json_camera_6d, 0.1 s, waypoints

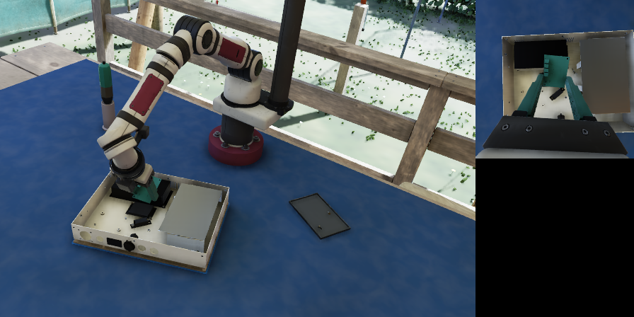R -224 80 1020, 1 45 89, 94 31 -16, 45. Camera 768, 9 -81 -58
{"arm": {"position": [-0.224, 0.080, 1.020], "rotation": [0.347, -0.837, 0.423, 0.938, 0.306, -0.165], "gripper": 0.045}}

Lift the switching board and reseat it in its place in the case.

{"arm": {"position": [-0.239, 0.090, 1.017], "rotation": [-0.133, -0.821, 0.555, 0.991, -0.107, 0.080], "gripper": 0.039}}
